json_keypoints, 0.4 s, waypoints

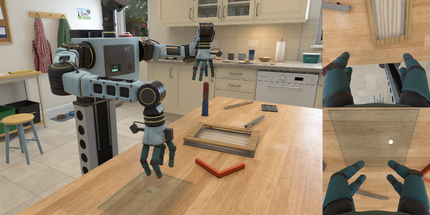R 603 -322 112, 10 1 -99, -10 99 0, 50, tips 19 -33 131, 19 33 131, -19 33 131, -19 -33 131. L 423 271 287, 0 0 -100, 0 -100 0, 112, tips 19 66 131, 19 -66 131, -19 -66 131, -19 66 131. Base. Camera 1005 -833 485, -59 76 -28, 79 61 -1
{"right": {"points": [590.5, -323.4, 231.5, 606.4, -356.6, 112.1, 599.2, -287.2, 112.2], "thumb": [18.6, -32.9, 131.2], "index": [18.6, 33.1, 131.4], "middle": [-18.6, 33.1, 131.4], "ring": [-18.6, -33.1, 131.4]}, "left": {"points": [423.6, 271.3, 406.8, 423.4, 205.3, 286.8, 423.0, 337.0, 286.7], "thumb": [18.6, 66.1, 131.0], "index": [18.6, -66.1, 131.0], "middle": [-18.6, -66.1, 131.0], "ring": [-18.6, 66.1, 131.0]}, "base": [0.0, 0.0, 0.000]}

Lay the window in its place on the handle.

{"right": {"points": [584.2, -325.0, 209.1, 598.4, -346.2, 89.7, 593.7, -301.5, 89.7], "thumb": [18.6, -19.5, 131.2], "index": [18.6, 19.6, 131.4], "middle": [-18.6, 19.7, 131.4], "ring": [-18.6, -19.7, 131.4]}, "left": {"points": [423.7, 272.3, 406.5, 423.6, 206.2, 286.6, 423.2, 337.9, 286.4]}, "base": [-0.2, 0.5, 0.001]}
